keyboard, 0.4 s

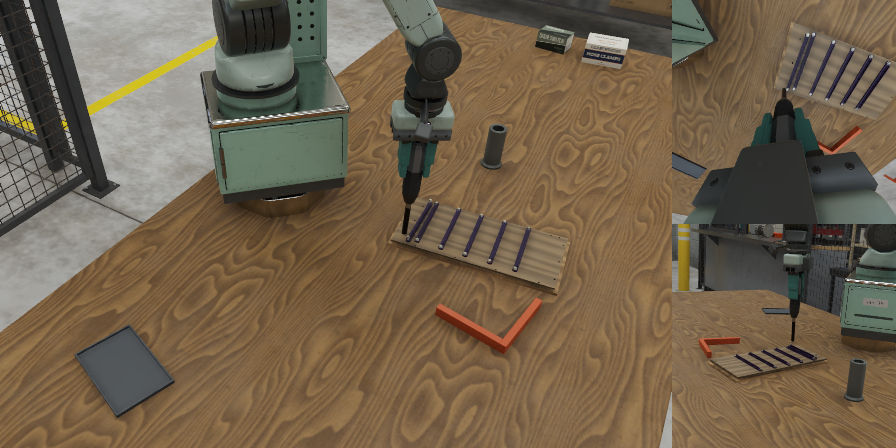R 142 624 893, -3 100 4, 100 3 6, 30. Camera 809, 1 65 76, 100 -1 0

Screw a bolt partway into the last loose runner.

> d2 f2 l1 x30
